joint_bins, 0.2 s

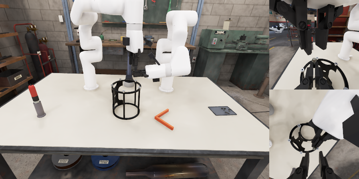R joints 33 10 13 85 -2 86 106, 430 37 355, 0 -1 -100, 86 50 0, 24. L joints -5 -6 11 141 89 81 -135, 429 61 283, 0 -99 -15, -100 0 0, 4. Camera 1145 40 559, -89 1 -46, 0 100 3

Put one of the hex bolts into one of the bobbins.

128 127 128 137 128 120 128 38 128 128 128 128 128 128 128 6
